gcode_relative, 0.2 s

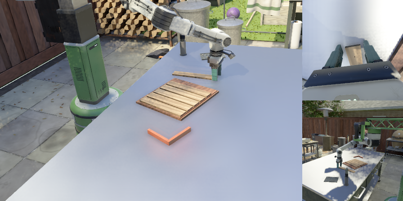R 797 6 778, 0 0 -100, 0 -100 0, 58. Base. Camera 1254 -1514 1559, -44 75 -50, 89 45 -10

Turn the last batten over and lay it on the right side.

G91 G1 X-33.5 Y-0.1 Z2.5
